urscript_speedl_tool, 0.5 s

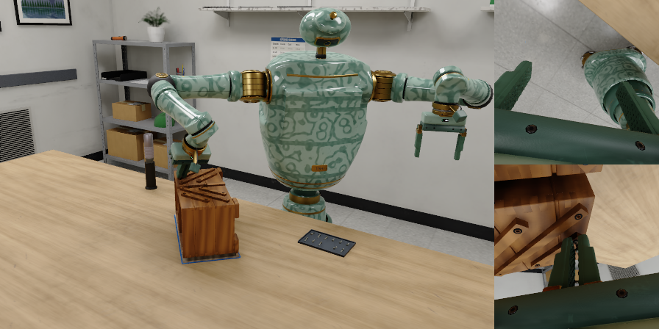R -194 440 1223, -35 81 46, -87 -11 -47, 6. L 563 353 1183, 0 100 1, -98 0 18, 100. Base. Camera 626, 1 32 95, 100 -2 0

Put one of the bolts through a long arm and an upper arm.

speedl(in_tool([0.002, 0.001, 0.004, 0.00, 0.01, 0.00]), a=5) # right
rq_move(206) # right
speedl(in_tool([0.000, 0.000, 0.000, 0.00, 0.00, 0.00]), a=5) # left
rq_move(24) # left
set_base([0.000, 0.000, 0.000])
